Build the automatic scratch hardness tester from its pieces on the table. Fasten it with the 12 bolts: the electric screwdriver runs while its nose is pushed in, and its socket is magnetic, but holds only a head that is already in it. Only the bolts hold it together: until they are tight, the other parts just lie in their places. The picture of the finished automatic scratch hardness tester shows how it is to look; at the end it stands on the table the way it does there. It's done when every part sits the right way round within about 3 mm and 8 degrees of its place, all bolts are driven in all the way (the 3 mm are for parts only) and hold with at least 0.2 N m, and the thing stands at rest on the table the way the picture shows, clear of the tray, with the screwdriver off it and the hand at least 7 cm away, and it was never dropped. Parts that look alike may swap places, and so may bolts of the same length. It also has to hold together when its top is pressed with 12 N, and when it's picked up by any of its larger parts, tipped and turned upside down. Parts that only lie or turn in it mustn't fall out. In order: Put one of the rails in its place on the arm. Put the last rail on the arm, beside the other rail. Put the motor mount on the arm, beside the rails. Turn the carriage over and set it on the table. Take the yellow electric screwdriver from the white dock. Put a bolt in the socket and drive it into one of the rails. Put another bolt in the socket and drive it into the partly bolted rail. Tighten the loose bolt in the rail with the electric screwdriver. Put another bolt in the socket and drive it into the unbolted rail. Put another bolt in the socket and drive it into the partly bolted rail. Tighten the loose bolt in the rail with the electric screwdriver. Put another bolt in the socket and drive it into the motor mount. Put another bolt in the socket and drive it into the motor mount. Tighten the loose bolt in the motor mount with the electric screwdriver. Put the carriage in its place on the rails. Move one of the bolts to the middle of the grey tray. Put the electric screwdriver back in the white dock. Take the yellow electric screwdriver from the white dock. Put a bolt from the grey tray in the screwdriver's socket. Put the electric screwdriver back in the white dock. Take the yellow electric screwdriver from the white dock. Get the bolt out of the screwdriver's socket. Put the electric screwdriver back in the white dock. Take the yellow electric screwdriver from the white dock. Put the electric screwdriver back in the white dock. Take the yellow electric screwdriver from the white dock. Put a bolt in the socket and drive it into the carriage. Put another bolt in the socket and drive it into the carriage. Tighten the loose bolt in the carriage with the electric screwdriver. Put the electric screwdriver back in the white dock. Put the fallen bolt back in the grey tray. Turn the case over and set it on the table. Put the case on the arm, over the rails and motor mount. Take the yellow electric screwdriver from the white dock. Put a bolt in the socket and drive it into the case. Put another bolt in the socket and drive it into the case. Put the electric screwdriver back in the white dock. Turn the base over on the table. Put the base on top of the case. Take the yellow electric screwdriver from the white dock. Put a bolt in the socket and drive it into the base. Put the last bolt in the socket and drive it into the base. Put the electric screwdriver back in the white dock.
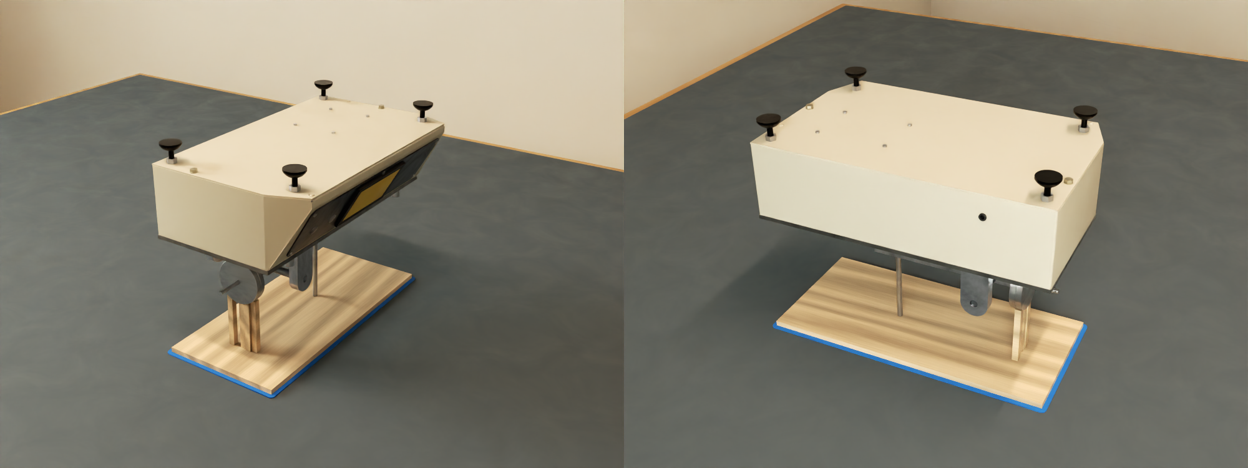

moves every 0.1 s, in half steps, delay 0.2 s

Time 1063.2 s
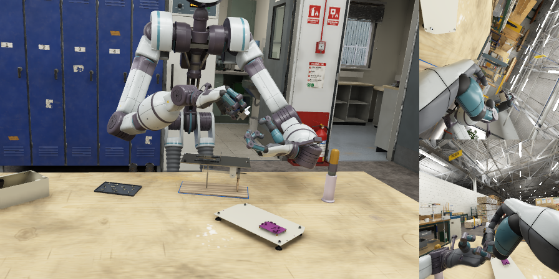C514 R529549572581553475518438424003t524541633i527573635m509556578e403590671 L538558569431429517565451558028t524475633i525409635m509446593e595574691

hold
hold
hold
hold
hold
hold
hold
hold
hold
hold
hold
hold
hold
hold
hold
Ri502490494
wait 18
R493508497502502502500 L500488500
R483518491503506507500t501508498 L500474500
R467534483505512515500 L500448500
R450550476510516522500 L500428502498502498500e526482501
R439562468513520525500 L507422505496504491500
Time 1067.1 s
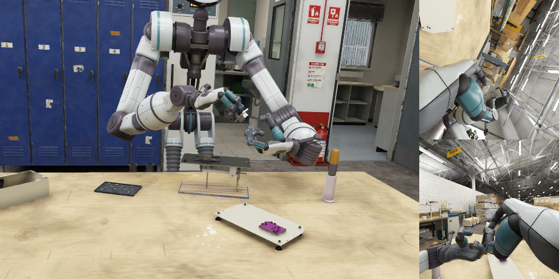C514 R527552570578557474518439422003t524541633i527572635m509556578e403590672 L538555569431429517565451558028t524475633i525409635m509446593e596574691

R435568459515522527500 L518434510494508480500
R435570457517522528500 L530460516490512468500
R437570457517522528500e497494493 L538484524484516454500
R439572460519524526500 L541502528482520448500
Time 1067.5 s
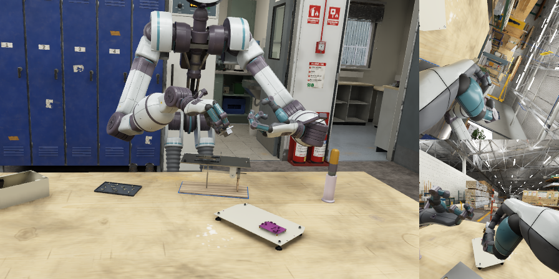C514 R513566563563572470516451415003t524541633i527572635m509556578e401591674 L540540571425437522562446557028t524475633i525409635m509446593e603568691

R438570462519524526500 L543508531478522443500
R438572463522522525500 L541512532475522442500e552422484
R438572463522522525500 L540510534472524444500
R436570461524522525500t501508497 L538508536470524445500
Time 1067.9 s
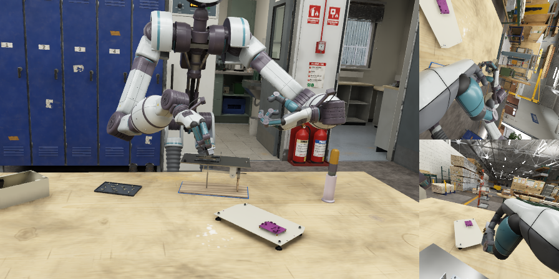C514 R499582554544586473509466407003t524540633i527572635m509556578e402590673 L548542578412473540547433558028t524475633i525409635m509446593e615553687

R437570457524522523500e508486467 L536508535468524447500
R439572458524522521500 L536508534465522448500
R442576462523520519500 L534510535465522448500
R447576467521518516500 L534508535463522450500
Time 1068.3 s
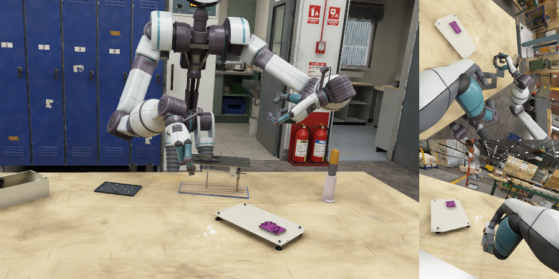C514 R485598546526595483498483401003t524540633i527572635m509556578e403588669 L556546586418517555531432567028t524475633i525409635m509446593e624539687

R452574472518516514500 L534508537460522454500
R465560481514512511500 L533510539458522455500
R478542488509508506500 L531512541457522457500e541466553
R491518492 L531512541455522459500
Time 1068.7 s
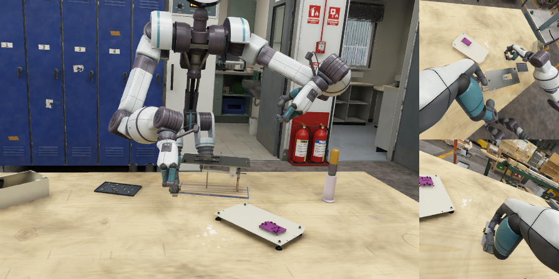C514 R473614540514599496487498401003t524540633i527572635m509556578e406586664 L565550594440558555520444580028t524475633i525409635m509446593e632530692

R496508499500502502500 L531514541455522461500
L530514543454522463500
L530514545452522466500
Ri502491496 L530516543453520469500
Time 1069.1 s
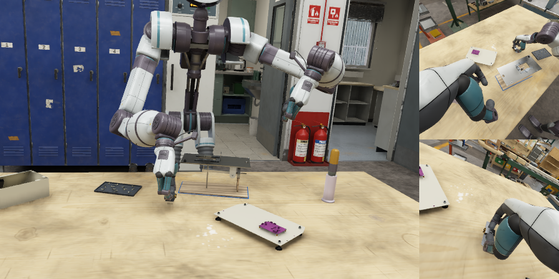C514 R471619539512599498484500401003t524540633i527572635m509556578e407586662 L573555602471588538520467592028t524475633i525409635m509446593e640524705

R502498500 L528518542454520473500
L522512533463516479500
Rt502509496 L514508523476510487500
L506504509489504494500
